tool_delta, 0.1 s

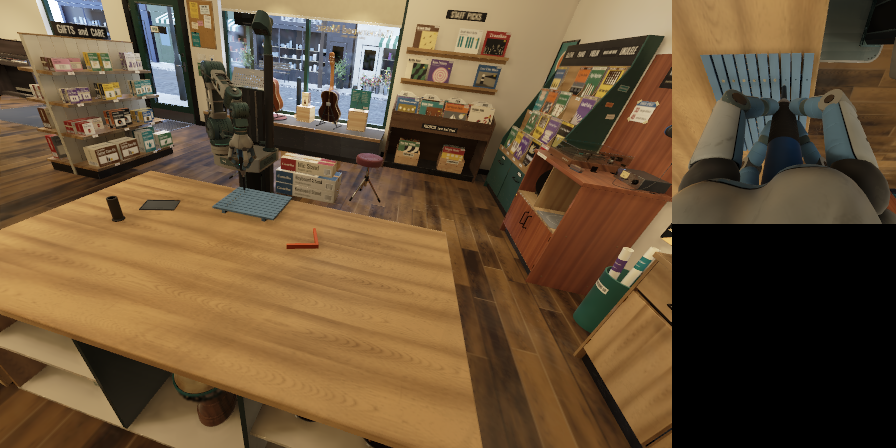R -418 514 1356, -1 100 0, 85 1 53, 25, tips 0 -23 156, 23 0 155, 0 22 156, -21 0 156. Base. Camera 695, 5 51 86, 99 -10 0

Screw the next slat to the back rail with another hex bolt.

R507497498500500500485t499515493i474498485m493477487r528498483
